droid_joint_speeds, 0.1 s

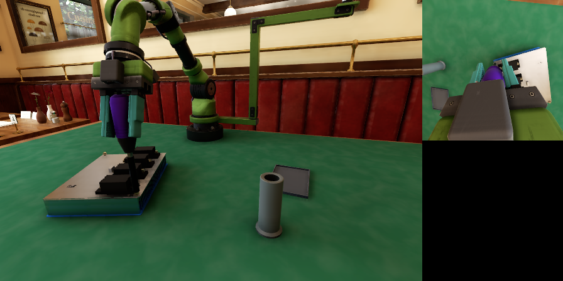R joints 10 36 32 76 -38 61 -9, 563 108 187, 35 10 -93, 28 -96 0, 41. Camera 831 410 283, -86 -40 -31, -40 91 -4

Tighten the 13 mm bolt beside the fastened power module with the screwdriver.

[0.02, -0.03, 0.01, 0.05, 0.02, -0.02, 0.00, 0.99]
